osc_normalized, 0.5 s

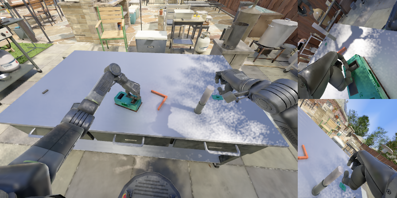R 508 -263 256, 46 1 -89, 87 21 46, 7, tips 18 31 106, 18 64 108, 7 44 74, -10 40 66, -21 39 60. L 574 149 57, 14 -4 -99, 25 97 -1, 1, tips 19 -34 107, 20 -55 108, 6 -45 63, -10 -43 56, -22 -42 51. Base. Head 6 45. Camera 105 7 593, 66 7 -75, 10 -99 -1

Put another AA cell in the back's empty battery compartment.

[0.000, 0.000, 0.000, 0.000, 0.000, 0.000, 0.84, 0.000, 0.000, 0.000, 0.000, 0.000, 0.000, 0.000, 0.000, 0.000, 0.000, 0.000, 0.000, 0.000, 0.000, 0.000, -0.025, 0.002, -0.028, 0.038, 0.121, 0.001, 1.00, 0.000, 0.000, 0.000, 0.000, 0.000, 0.000, 0.000, 0.000, 0.000, 0.000, 0.000, 0.000, 0.000, 0.000, 0.000, 0.000, 0.000, 0.000, 0.000, 0.000]
